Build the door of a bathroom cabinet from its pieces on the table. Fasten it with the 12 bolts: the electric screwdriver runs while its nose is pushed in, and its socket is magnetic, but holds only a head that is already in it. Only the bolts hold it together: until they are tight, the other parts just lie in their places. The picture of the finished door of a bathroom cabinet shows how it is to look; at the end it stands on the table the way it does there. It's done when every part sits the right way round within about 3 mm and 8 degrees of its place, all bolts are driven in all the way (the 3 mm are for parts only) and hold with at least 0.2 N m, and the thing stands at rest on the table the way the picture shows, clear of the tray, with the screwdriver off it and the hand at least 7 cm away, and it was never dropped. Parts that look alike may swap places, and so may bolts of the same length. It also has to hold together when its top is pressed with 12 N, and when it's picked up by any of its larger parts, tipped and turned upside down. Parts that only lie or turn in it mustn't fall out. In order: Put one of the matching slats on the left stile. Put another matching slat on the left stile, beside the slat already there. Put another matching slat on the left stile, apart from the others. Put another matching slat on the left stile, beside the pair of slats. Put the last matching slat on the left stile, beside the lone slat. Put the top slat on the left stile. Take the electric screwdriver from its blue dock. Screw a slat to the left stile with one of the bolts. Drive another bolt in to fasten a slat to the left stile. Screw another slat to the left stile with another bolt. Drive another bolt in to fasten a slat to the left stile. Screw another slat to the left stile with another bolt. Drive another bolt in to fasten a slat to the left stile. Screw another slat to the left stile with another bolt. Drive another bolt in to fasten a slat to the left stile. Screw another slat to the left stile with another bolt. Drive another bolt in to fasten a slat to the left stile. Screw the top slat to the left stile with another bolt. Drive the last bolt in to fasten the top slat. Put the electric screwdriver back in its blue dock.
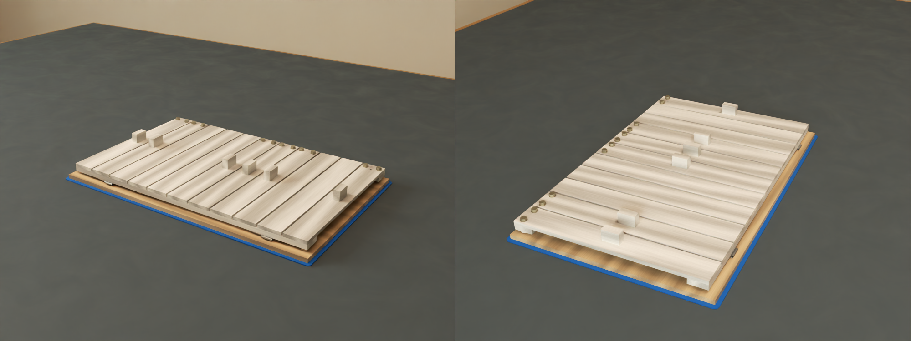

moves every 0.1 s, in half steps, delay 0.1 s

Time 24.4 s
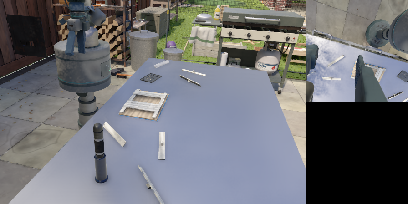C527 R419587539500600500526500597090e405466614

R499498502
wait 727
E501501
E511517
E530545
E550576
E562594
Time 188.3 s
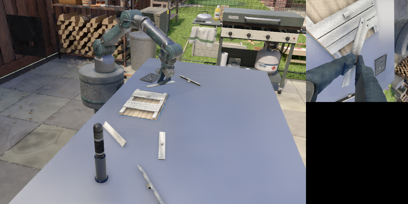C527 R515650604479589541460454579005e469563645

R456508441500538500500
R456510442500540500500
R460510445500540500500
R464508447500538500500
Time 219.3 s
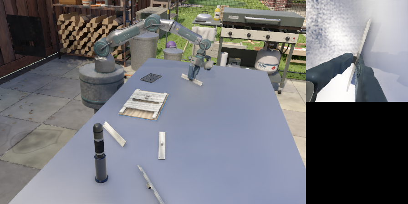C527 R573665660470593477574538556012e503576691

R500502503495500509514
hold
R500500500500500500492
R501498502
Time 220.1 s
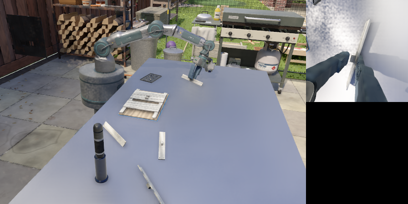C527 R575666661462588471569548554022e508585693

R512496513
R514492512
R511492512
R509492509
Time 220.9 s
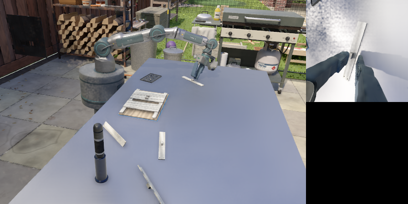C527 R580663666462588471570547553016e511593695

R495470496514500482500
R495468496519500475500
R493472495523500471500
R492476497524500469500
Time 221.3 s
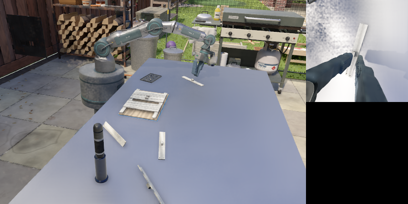C527 R580658665473594479574534557014e505579693

R492482497524502470500
R494488497524500470500
R494490497523500469500
R493492496523500470500
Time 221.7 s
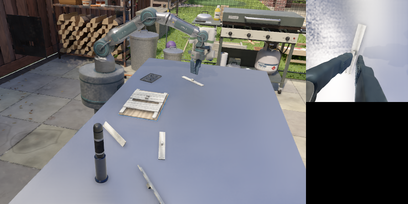C527 R579655664493600496579508561014e494563688

R491496498523500470500
R494502498524500470500
R494506498521500471500
R495508497520502475500
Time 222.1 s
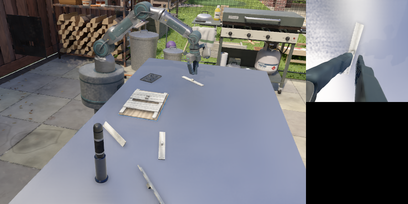C527 R578655664515598512578481560014e485554684

R494510499516502479500
R496510498512500486500
R498510499506500492500
R500506500
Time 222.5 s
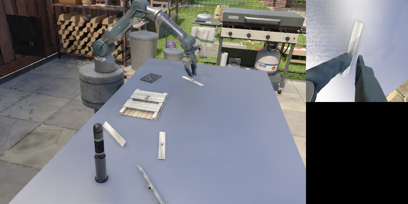C527 R577657663529593523574463556014e480551680

hold
hold
hold
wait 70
R498506504
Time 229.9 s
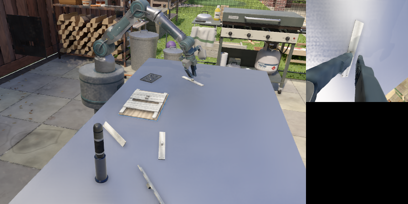C527 R577658663531592523574461556014e481552680

R500514504
R500520504
R498520504
R497520503
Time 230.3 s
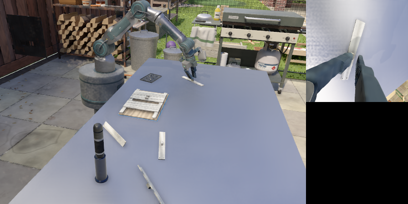C527 R578662664531592523574461556014e482553679

R497518503
R499514502
R499510502
R499508502
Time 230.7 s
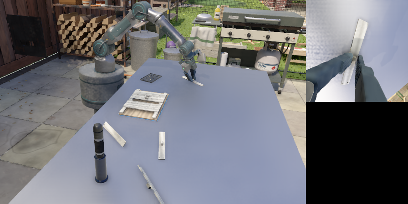C527 R578666664531592523574461556014e483554679

R497504501
R497502501
R499502502500500500493
hold
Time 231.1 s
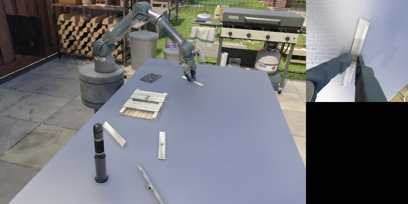C527 R577666664531592523574461556013e483555679

hold
R499500502
hold
R499500502500500500497
hold
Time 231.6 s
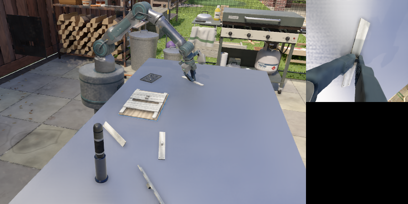C527 R577667664531592523574461556007e484555679

hold
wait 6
R497494501
R497484501500502500500
R493468495501510498500
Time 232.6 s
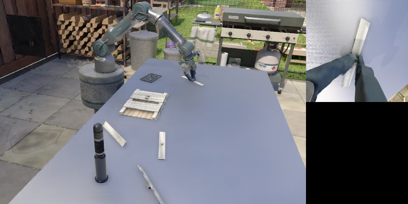C527 R577666664531592523574461556006e483555679

R489456485501520498500
R480456470501530498500
R472460459500536500500
R462466450500538500500
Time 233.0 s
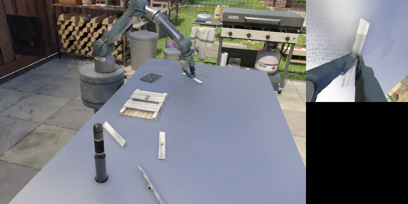C527 R575659660535592519581460543006e479550680

R457470442500538498500
R452476437500538498500
R448480431500540500500
R447482426498540500500
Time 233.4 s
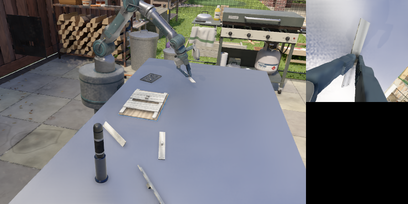C527 R566653647540591509589459519006e470543679

R446484422498538498500
R443484422498538498500
R441484421500540500500
R440486420500540500500
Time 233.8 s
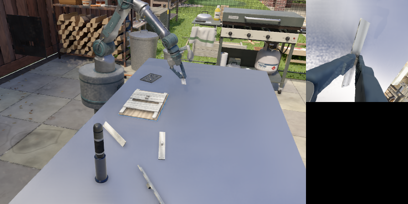C527 R555650631542591497591458493006e462539677

R438490417497538499500
R438494414497538499500
R438498413497540499500
R435500411497540499500
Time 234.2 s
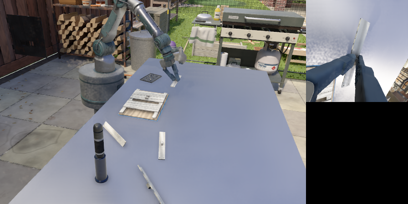C527 R542649613540590486585457469006e456537674

R432500414497538500500
R432496414497538500500
R434494416499540501500
R434494414497540500500
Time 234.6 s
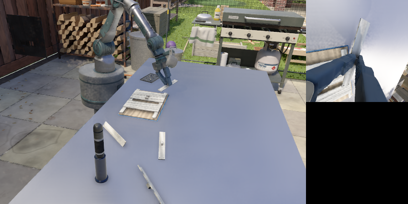C527 R529649595536590475573456447006e452537669

R434498414497540500500
R434500413498540499500
R436502413498540499500
R436500414496540500500
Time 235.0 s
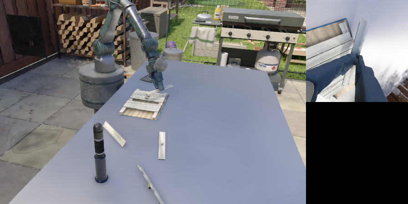C527 R515649577528590466554456429006e449539664

R437500415496538501500
R440500418498538501500
R445504423498540502500
R448506426496540501500
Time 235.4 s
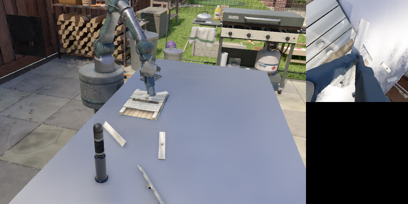C527 R503650560517589459533455417006e448542656

R449508428496540500500
R452508432496540500500
R455508437498540502500
R461510443496538503500
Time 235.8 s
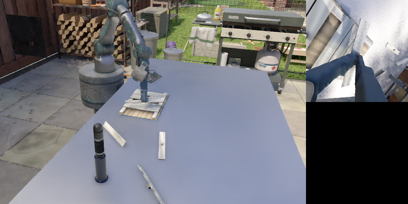C527 R493652545505589454508454412006e448548648

R466512448496538501500
R471514461496534501500
R479514474498530501500
R487514486498522501500
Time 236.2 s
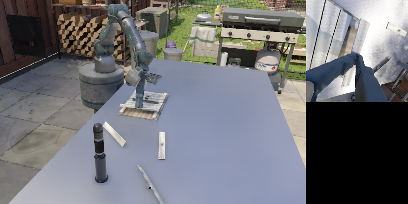C527 R486656535493588453486453413006e450555641

R495512494498512501500
R499506498498506501500
hold
R499500503
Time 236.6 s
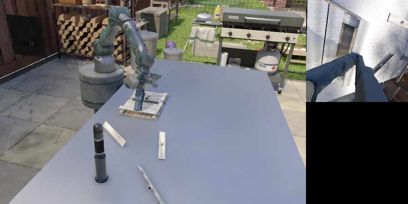C527 R485658533488588454479452415006e452559638

hold
hold
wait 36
R498502501
R498506501
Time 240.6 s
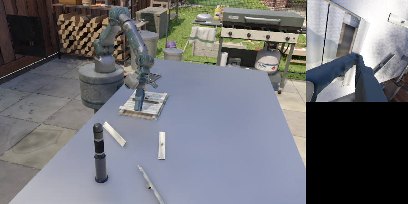C527 R485658533488588454479452415006e452559638

R498512501497500499500
R499510503
R501510502
R501506502
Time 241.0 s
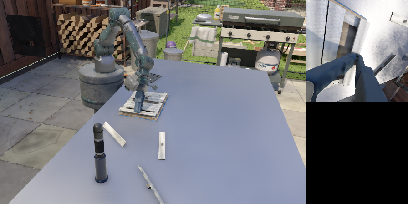C527 R485661533488587453479451415006e453560638

R499504503
R499502503
R498500501
R498500501
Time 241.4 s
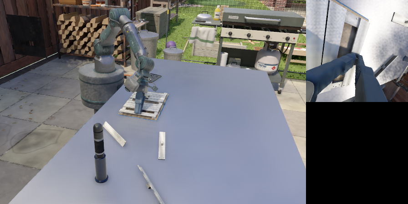C527 R486663533488587452479451415006e453560637

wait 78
R497498499
hold
hold
hold
hold
hold
hold
hold
hold
hold
hold
hold
hold
hold
hold
hold
hold
hold
hold
hold
hold
R497498499500500500504
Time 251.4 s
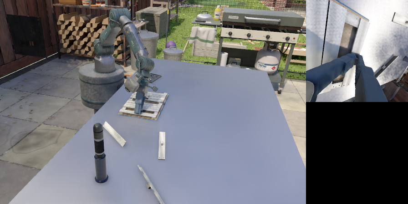C527 R486663533488587453479451415006e453561637

hold
hold
R498498501
R498492501
R500484500
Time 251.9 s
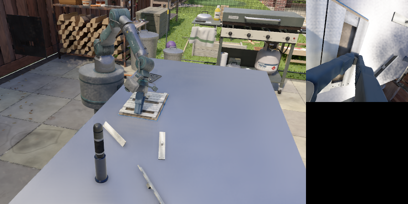C527 R485663533488587453479452415010e453561637

R500476500
R501468502
R499462503500500500518
R499464503502502499500
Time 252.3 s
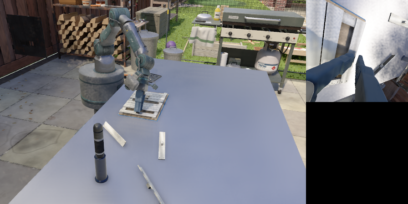C527 R485659532488587453479452415010e452560638

R497470502503506498500
R492476502508514498500
R489476505512520497500
R484478505517526494500
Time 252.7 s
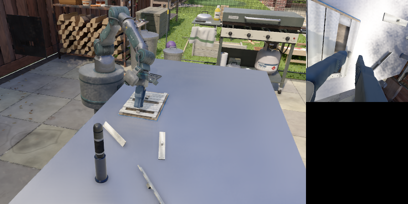C527 R485653533487589456474454415028e452558639

R480480506519528492500
R478486507520530490500
R475490507520530490500
R471494506518530490500
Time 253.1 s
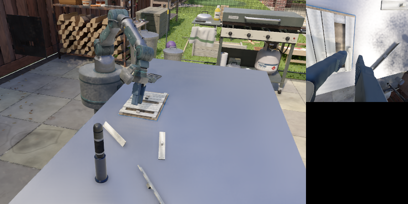C527 R482650533485594471456467417028e451562635

R470496505516528488500
R470500506517530486500
R472502506517530486500
R475506506515530487500
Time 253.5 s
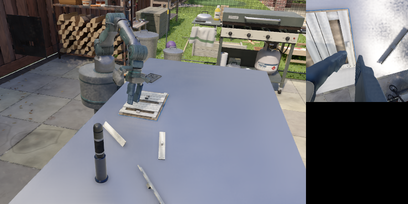C527 R476649534489598486437482425028e447567630

R479506506513528485500
R483508504511524486500
R488510503509518489500
R492510501505512494500
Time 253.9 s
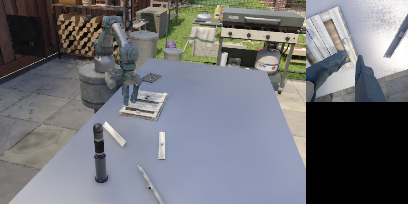C527 R472651535497600497422496438028e443570625

R495510504504506495500
R496506502
R498500503500502500500
hold
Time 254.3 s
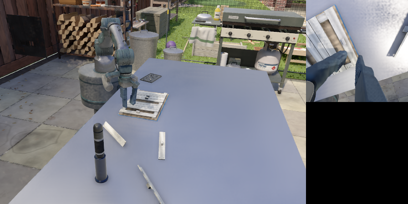C527 R471654535501600500418501442028e442572624

R500496503500500500500
hold
hold
hold
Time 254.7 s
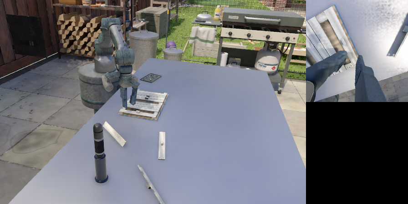C527 R471654535501600501418501443028e442572624

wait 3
B500497500
B500487500
R497498500 B500472501
B500458501
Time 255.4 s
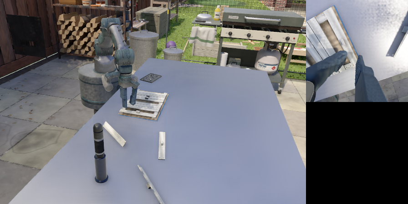C527 R471653533501600500418501443028e441572622

B501447501
B501440501
B500437501
B500438501
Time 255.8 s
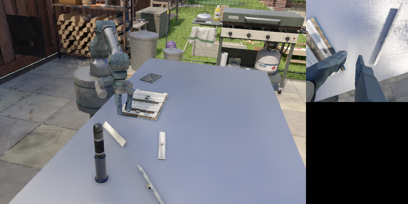C527 R466654513501600500418501442028e436573602

B500444501
B501453500
B500465500
B500480500
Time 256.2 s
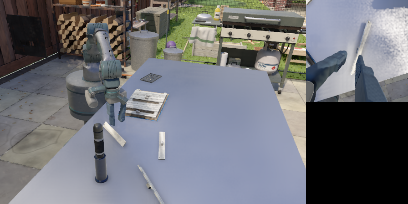C527 R460654491501600501418501442028e431572580

hold
hold
hold
hold
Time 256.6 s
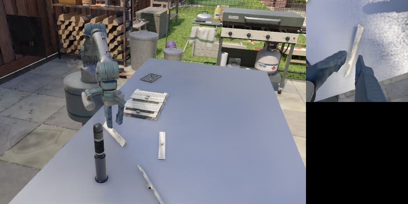C527 R459653487501600500418501442028e430572576

hold
hold
hold
hold
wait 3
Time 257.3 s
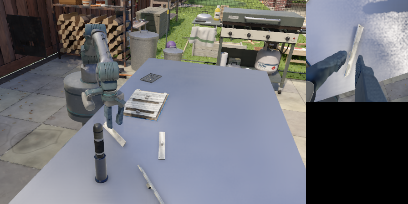C527 R459654487501600500418501442028e430572575

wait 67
R498498503
R498510506
R497524508
R497534508
R499532504
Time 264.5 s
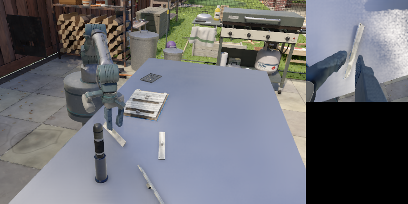C527 R459657487501600501418501442028e430572575

R499528504
R498522503
R497518505
R496514502
